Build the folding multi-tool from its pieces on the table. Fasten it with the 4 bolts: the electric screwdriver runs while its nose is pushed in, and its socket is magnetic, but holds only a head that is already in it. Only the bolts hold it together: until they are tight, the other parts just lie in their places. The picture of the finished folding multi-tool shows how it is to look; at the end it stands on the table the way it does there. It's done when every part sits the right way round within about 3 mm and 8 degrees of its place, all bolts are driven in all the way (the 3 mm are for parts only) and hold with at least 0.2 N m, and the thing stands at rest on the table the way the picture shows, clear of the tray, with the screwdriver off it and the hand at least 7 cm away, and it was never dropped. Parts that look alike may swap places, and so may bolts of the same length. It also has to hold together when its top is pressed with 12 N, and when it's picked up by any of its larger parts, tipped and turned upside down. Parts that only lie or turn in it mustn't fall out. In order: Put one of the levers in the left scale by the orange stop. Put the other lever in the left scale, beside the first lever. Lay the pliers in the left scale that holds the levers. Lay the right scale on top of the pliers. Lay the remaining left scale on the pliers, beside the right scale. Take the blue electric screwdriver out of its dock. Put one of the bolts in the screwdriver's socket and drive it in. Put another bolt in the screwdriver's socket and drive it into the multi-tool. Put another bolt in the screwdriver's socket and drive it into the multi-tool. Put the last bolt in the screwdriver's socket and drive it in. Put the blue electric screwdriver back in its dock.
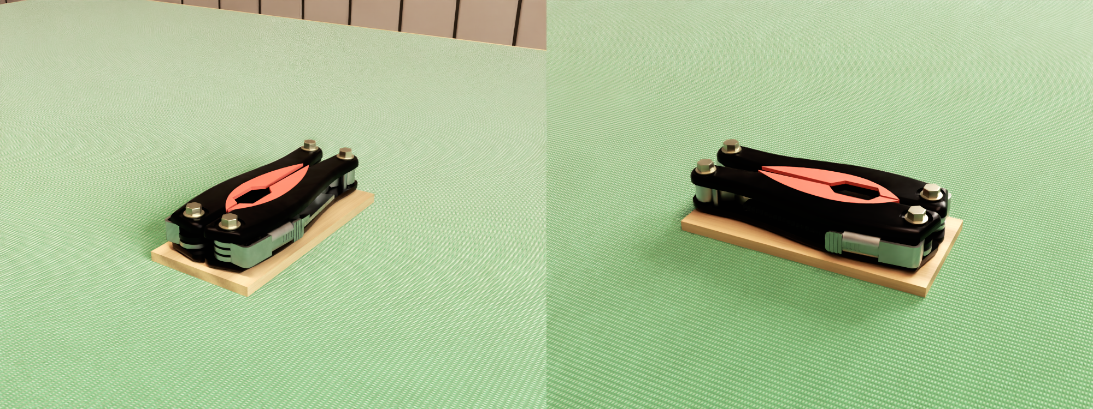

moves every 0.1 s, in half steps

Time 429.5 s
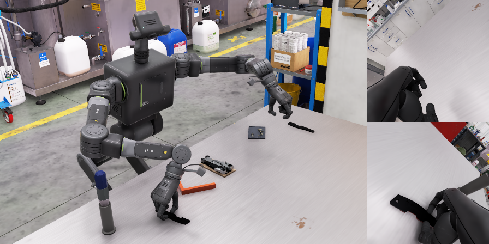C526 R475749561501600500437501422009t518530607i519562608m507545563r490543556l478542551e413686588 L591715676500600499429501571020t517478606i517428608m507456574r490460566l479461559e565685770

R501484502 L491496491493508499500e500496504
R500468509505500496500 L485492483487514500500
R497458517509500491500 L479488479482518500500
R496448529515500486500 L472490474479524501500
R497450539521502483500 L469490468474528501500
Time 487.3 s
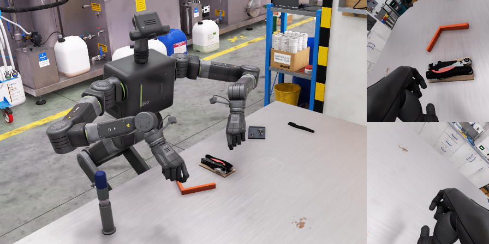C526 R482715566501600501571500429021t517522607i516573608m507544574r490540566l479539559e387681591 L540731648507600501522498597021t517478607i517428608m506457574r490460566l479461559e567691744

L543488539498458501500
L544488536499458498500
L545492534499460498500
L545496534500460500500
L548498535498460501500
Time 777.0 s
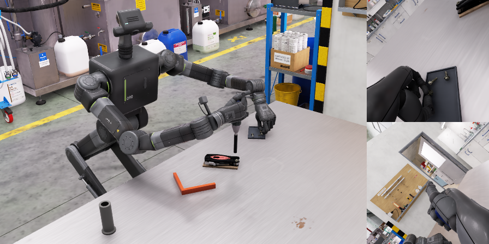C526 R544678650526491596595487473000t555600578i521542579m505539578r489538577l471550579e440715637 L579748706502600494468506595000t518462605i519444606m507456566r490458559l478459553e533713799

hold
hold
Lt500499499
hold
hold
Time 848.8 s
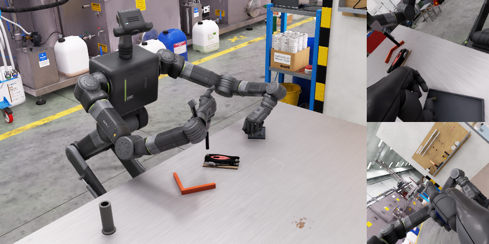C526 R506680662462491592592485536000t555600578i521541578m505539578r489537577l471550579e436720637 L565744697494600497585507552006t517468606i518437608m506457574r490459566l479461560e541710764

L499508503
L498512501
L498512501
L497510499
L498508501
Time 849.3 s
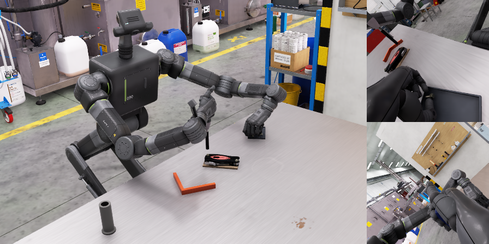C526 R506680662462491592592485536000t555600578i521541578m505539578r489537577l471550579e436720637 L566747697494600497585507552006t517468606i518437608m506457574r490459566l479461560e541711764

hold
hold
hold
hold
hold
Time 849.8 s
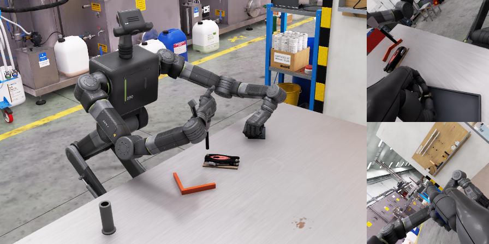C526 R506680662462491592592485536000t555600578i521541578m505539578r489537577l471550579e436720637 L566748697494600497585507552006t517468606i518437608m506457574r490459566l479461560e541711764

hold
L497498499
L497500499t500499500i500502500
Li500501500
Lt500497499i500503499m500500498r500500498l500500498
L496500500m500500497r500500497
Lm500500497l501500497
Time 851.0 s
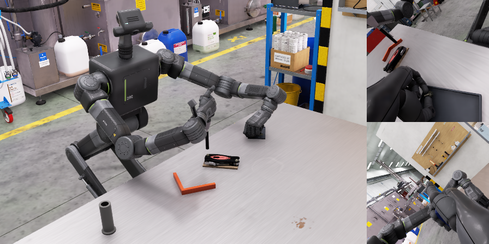C526 R505680662462491592592485536000t555600578i521541578m505539578r489537577l471550579e436720637 L566749697494600496585507552000t517464605i519442606m506457568r490459561l479460555e541711763

Li500501500
Lt500499500i500501500
Lt500498500
Li500501500
Lt500501501i500499501m500503505r500503504l501503504
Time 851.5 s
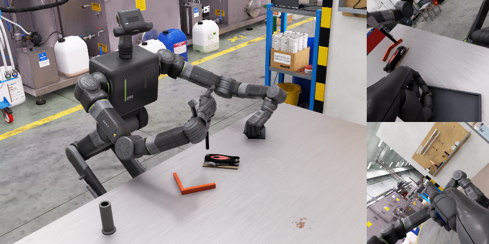C526 R506680662462491592592485536000t555600578i521541578m505539578r489537577l471550579e436720637 L566748697494600497585507552000t518462605i519443607m506456567r490459559l479459554e541711763

Lt500502501
Lt500497501i500504501m500500507r500500506l500501505
hold
hold
Lt500500499i500501499
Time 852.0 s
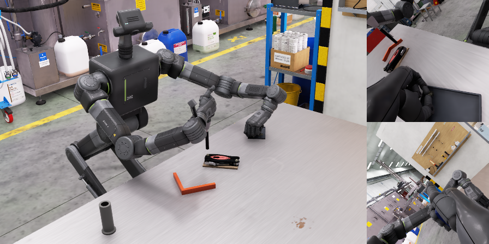C526 R506680662462491592592485536000t555600578i521541578m505539578r489537577l471550579e436720637 L566748697494600497585507552000t517461607i519445609m506457574r490460566l479461559e541711763

Lt501498498i501503498m500500499r500500499
Lt501496497i501505497m500500497r500500497l501500497
Lt501494497i501506497
Lm500500497r500500497
Lm500500497r500500497l501500497
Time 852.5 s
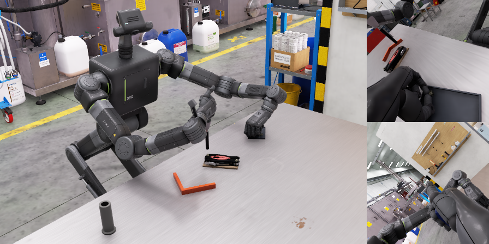C526 R506680662462491592592485536000t555600578i521541578m505539578r489537577l471550579e436720637 L566748697494600497585507552000t518460606i519446608m506457571r490460563l479461557e541711763

Lm500500497
Lm500500497r500500497
Lm500500497r500500497l500500498
Lm500500497
Lm500500497r500499497l500499498
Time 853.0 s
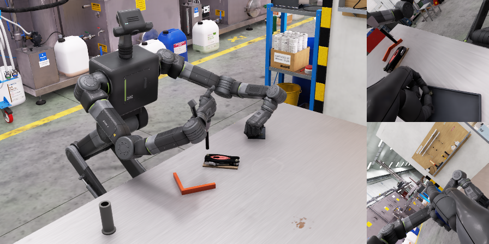C526 R506680662462491592592485536000t555600578i521541578m505539578r489537577l471550579e436720637 L566748697494600497585507552000t518460606i519446608m507456566r491460559l479461553e541711763

Lm500500497
Lm500499498l500499499
Lm500499498r499499499l500499499
Lm500499499e490518483
Lr499499499l500499499
L496500500r500498499
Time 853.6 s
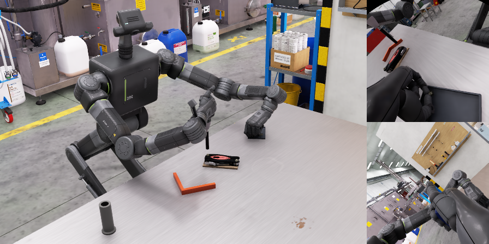C526 R506680662462491592592485536000t555600578i521541578m505539578r489537577l471550579e436720637 L566748697494600496585507552000t518460606i519446608m507455563r490458556l479459551e539714761

hold
hold
hold
Li501506497
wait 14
Li501506496
hold
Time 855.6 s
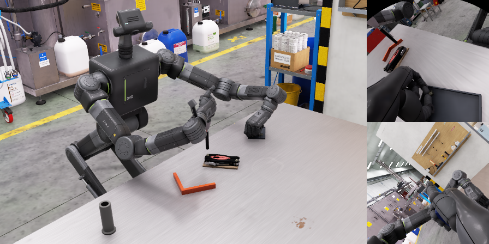C526 R506680662462491592592485536000t555600578i521541578m505539578r489537577l471550579e436720637 L566748697494600497585507552000t518460606i519446608m507455563r490457556l478459551e539713761

hold
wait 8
R496496502 L496496502t500496498
R492494506496498497500 L496490502
R486494513493498495500e492494488 L496478495500498500500e508486503
R479496526488496488500e488494484 L496464482500494500500
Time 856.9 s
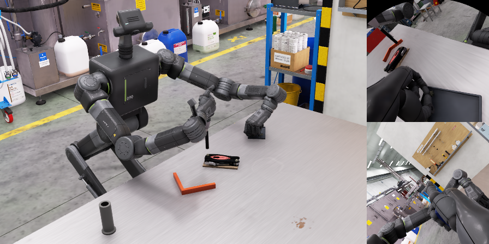C526 R505680663461493592592485537000t555600578i521541578m505539578r489537577l471550579e435720636 L566747697494600497585507552000t518460606i519446608m507455563r490457556l478459551e540713762

R469500537483492484500e484496485 L492456466501488497500
R457502554479488479500e481498485 L487456442501480497500
R453510563474488477500 L485460423503472496500
R452518565473488475500e484506494 L480470408503466496500
R454528562472486474500e483502488 L478482399503464496500
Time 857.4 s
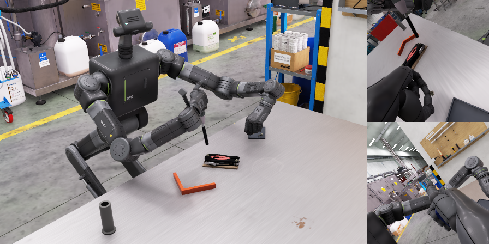C526 R495684676454517587585478548000t555600578i521541578m505539578r489537577l471550579e431721633 L563738681496600498574504568000t518460606i519446608m507455563r490457556l478459551e540709754

R457538558472486474500e481498485 L479496397503462496500e490496447
R463546551472486474500 L478510399503462496500
R469554546472486474500 L480522408502464495500
R474560543472486474500e492506502 L482532420500468496500
R482562537472488474500e490494489 L487540440501474497500
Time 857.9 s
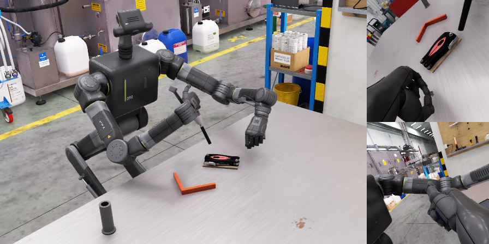C526 R486698689451546574572473564000t555600578i521541578m505539578r489537577l471550579e427723632 L559741657499600500549501587000t518460606i519446608m507455563r490457556l478459551e537710741

R492566528472488474500 L489540459501482497500
R502570519472486474500e504496498 L495534480501490497500
R511572510471486472500 L498522492499496498500
R521570501471486472500 L500512500
R526564494471488472500 L498506501
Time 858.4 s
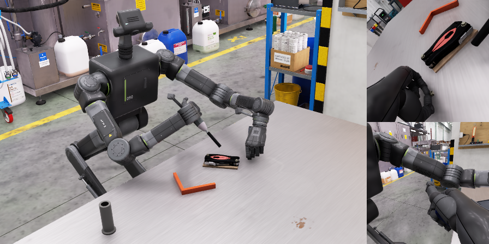C526 R488717692457571555558475578000t555600578i521541578m505539578r489537577l471550579e428722632 L558749651500600500542500591000t518460605i519446608m507455563r490457556l478459551e534712738

R532562487472488474500
R535560481472486474500
R540560476471486472500
R540558472474488473500
R538554473478490477500
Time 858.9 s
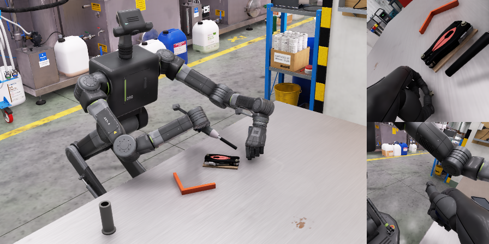C526 R498734686469590532544483588000t555600578i521541578m505539578r489537577l471550579e433720634 L558749651500600500542500591000t517460605i519446607m507455563r490457556l478459551e534712738

R531550476482492482500
R519542484487494486500
R508534489491498491500
R500522496
R497512499
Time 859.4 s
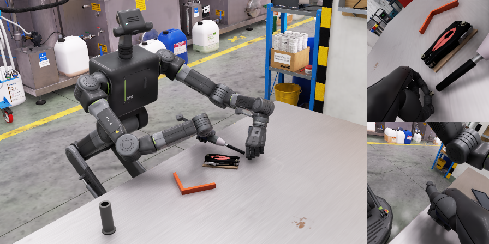C526 R503746682476594522539488591000t555600578i521541578m505539578r489537577l471550579e434720636 L558749651500600500542500591000t517460605i519446607m507455563r490457556l478459551e534712738

R496502502498500496500
hold
hold
Lt501496499
hold
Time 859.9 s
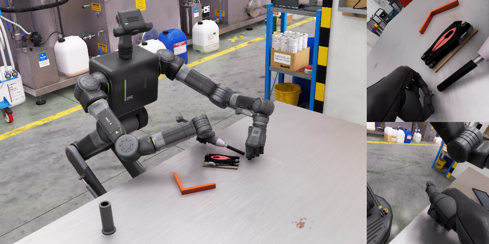C526 R503747682476595522539488592000t555600578i521541578m505539578r489537577l471550579e434721636 L558749651500600500542500591000t517460605i519446607m507455563r490457556l478459551e534712738

hold
hold
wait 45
R501496497
R505500491500498496500
R507502488500496496500
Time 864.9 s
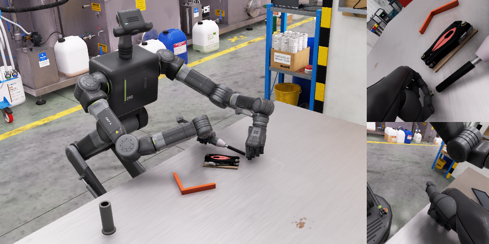C526 R504747681477595522538487592000t555600578i521541578m505539578r489537577l471550579e434721636 L558749651500600500542500591000t517460605i519446607m507455563r490457556l478459551e534712738

R509504487498496496500
R508502489498498496500
R505500493 L496498502
R504498494
R503496496
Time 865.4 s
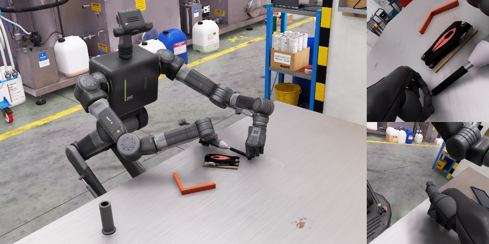C526 R506748679477595522536487592000t555600578i521541578m505539578r489537577l471550579e436720637 L558749651500600500542500591000t518460605i519446607m507455563r490457556l478459551e534712738

R503498496
R504498498
R505498496
R506496495 Lt502496499
R508496494
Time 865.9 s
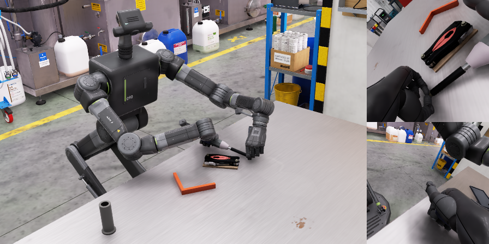C526 R507749678478595522536487592000t555600578i521541578m505539578r489537577l471550579e437719637 L559749651500600500542500591000t517460606i519446608m507455563r490457556l478459551e534712738

R509496496
R508498494
R508498494 L496500500
R505498493
R505498493
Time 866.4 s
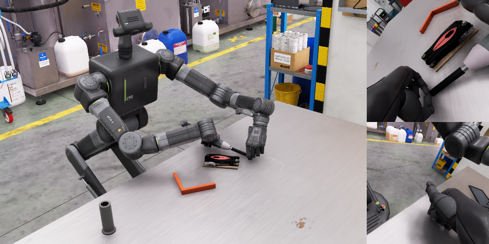C526 R508749678479595521536487593000t555600578i521541578m505539578r489537577l471550579e438719637 L559749651500600500541500591000t517460606i519446608m507455563r490457556l478459551e534712738

hold
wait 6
Li501506495
hold
hold
hold
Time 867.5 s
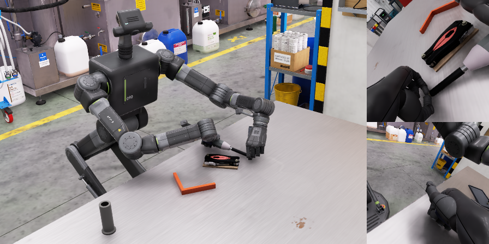C526 R509749678479595521536487593000t555600578i521541578m505539578r489537577l471550579e438719637 L559749651500600500541500591000t517460606i519446607m507455563r490457556l478459551e534712738

R501494497
R499492498
R496492500
R496494500 L494502501t502497499i501505497
R494494501 Lt500499500i500501499
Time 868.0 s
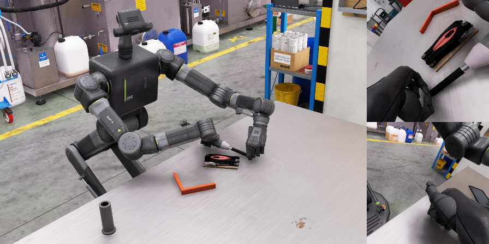C526 R508749678478595521536488592000t555600578i521541578m505539578r489537577l471550580e437719637 L559749651500600500541500591000t517460605i519446607m507455563r490457556l478459551e534712738

R494494501e500494496 Lt500501500i500499500
L494498501t500502500i500498500
L496496500t500503500i500498500
Lt500503500i499497500
Lt501506501i499495500m500501502r500501502l500501501
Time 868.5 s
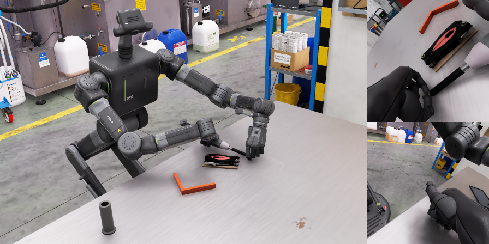C526 R507749678478595522536487592000t555600578i521541578m505539578r489537577l471550579e437719637 L559749651500600500542500591000t517463605i519443607m507455563r490457556l478459551e534712738

R498496501 Lt501507501i499495500m500501506r500502504l500501503
Lm500502507r500503505l501502507
Lt501502500m500501507r500502506l501501506
Lt500499500m500500506r500500504l500500503
L496496502t500499500r500499504l500500502
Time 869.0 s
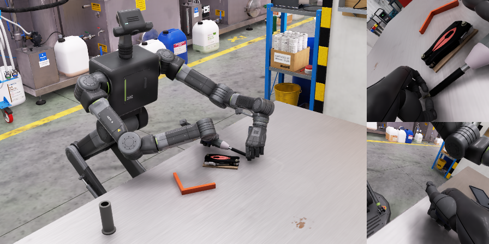C526 R507749678478595522536487592000t555600578i521541578m505539578r489537577l471550579e437719637 L559749651500600500542500591006t518469606i518438607m507457572r490460563l479461557e534712738

Lr500500502l500500502
Lr500500502
hold
Lr500500501
hold
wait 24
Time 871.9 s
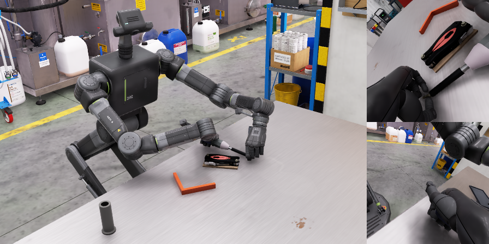C526 R507749678478595522536487592000t555600578i521541578m505539578r489537577l471550579e437719637 L558749651500600500542500591006t518468606i518438607m507457574r490459566l479461559e534712738

R496494502
R487488506
R478482510
R474478515
R476480514
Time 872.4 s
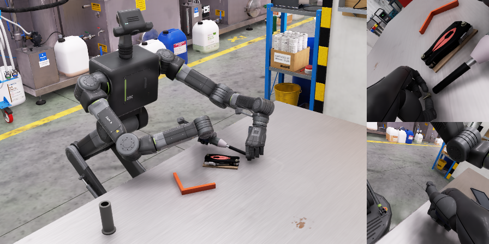C526 R504746680478595522536488592000t555600578i521541578m505539578r489537577l471550579e435720635 L558749651500600500542500591006t518468606i518438607m507457574r490459566l479461559e534712738

R483486510
hold
hold
hold
hold
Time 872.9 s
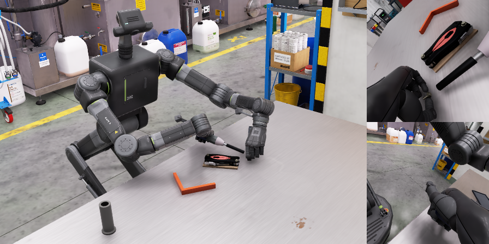C526 R502745681477595522536487592000t555600578i521541578m505539578r489537577l471550579e433720635 L558749651500600500542500591006t518468606i518438607m507457574r490459566l479461559e534712738

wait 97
L498492501
L498488501
L498480501
L499474503500502500500
L501474502500506500500
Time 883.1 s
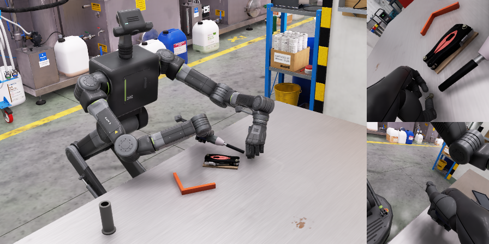C526 R502745681477595522536487592000t555600578i521541578m505539578r489537577l471550579e433720635 L559746651500600500542500591006t518468606i518438607m507457574r490459566l479461559e535711738

L501480497500508500500
L500492496500510500500
L500504496500510500500
L499508498500508500500
L498508501
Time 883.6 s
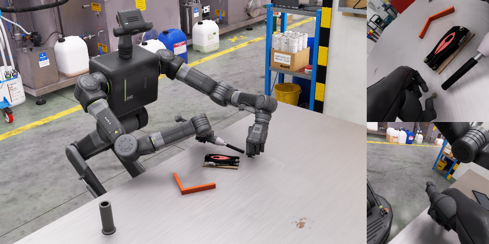C526 R502745681477595522536487592000t555600578i521541578m505539578r489537577l471550579e433720635 L559745650500600500549500587006t518468606i518438607m507457574r490459566l479461559e534708735

L497504504
hold
hold
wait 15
L497498499
L496502497
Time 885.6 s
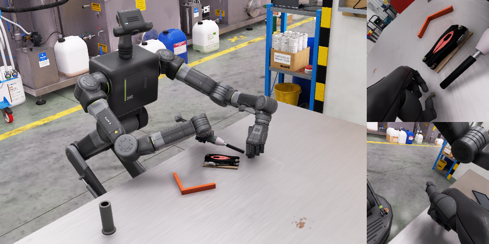C526 R502745681477595522536487592000t555600578i521541578m505539578r489537577l471550579e433720635 L559746651500600500549500587006t518468606i518438607m507457574r490459566l479461559e534709735

L498504496499498498500
L498510496
L496510497
L495510498
L495504498
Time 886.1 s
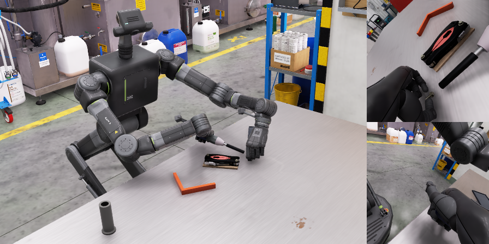C526 R502745681477595522536487592000t555600578i521541578m505539578r489537577l471550579e433720635 L559749650500600500548500588006t518468606i518438607m507457574r490459566l479461559e534710734

L496502500
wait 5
L498498501
L498500501
L497502499
Lt500497500i500503500
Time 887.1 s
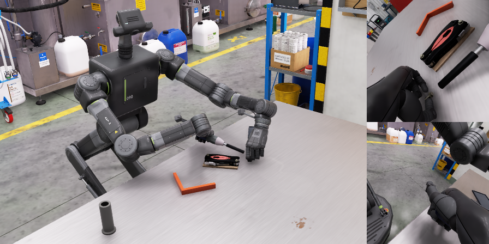C526 R502745681477595522536487592000t555600578i521541578m505539578r489537577l471550579e433720635 L559749649500600500548500587006t518468606i518439607m507457574r490459566l479461559e533710734

L498502501t500495500i500504501
hold
Li500504501
Li501504500
L498504505t500499500i501505500
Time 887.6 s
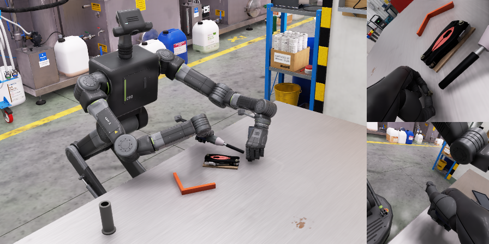C526 R502745681477595522536487592000t555600578i521541578m505539578r489537577l471550579e433720635 L559749649500600499548500587000t518463606i519443607m507457574r490459566l479461559e533710734

Lt500499500i501505500
Lt500498500
Lt500501500i499499501
Lt500500499i500501500
Lt500499498i500502499m500500497r500500497l500500498
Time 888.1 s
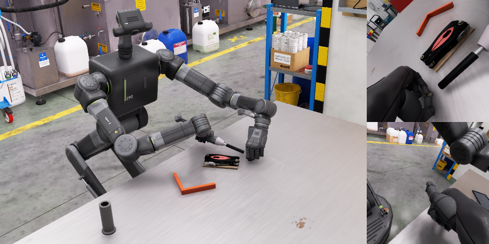C526 R502745681477595522536487592000t555600578i521541578m505539578r489537577l471550579e433720635 L559749649500600499548500587000t517463606i519446607m507457574r490459566l479461559e533710734

Lt500498499
Lm500500497l501500497
Lm500500497r500500497e483516484
Lm500500497l501499498
Li500502500m500500497r500500497l500500498
